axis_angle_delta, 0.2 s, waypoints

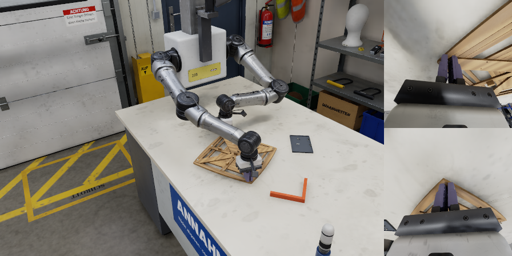R 702 -174 26, 0 0 -100, -26 -97 0, 5. L 356 -49 25, 0 0 -100, 91 -41 0, 7. Base. Camera 1524 -851 896, -77 40 -51, 49 87 -6

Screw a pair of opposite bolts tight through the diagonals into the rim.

right position: 0.0 0.0 0.0; rotation: -0.06 -0.22 0.97 0.2; gripper: 0.6
left position: 0.0 0.0 0.0; rotation: 0.06 -0.06 -1.00 0.2; gripper: 0.0
base: 0.0 0.0 0.0
